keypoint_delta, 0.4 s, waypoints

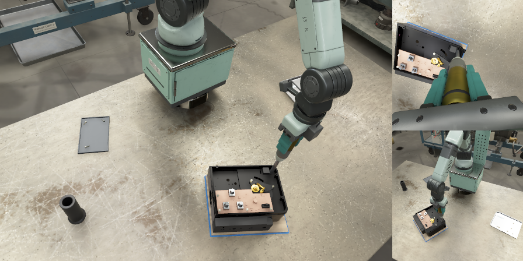R 289 613 433, -1 100 1, 82 0 57, 34. Camera 829, 6 80 60, 100 -8 0

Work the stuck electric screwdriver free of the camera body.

R502507503506499503490501491
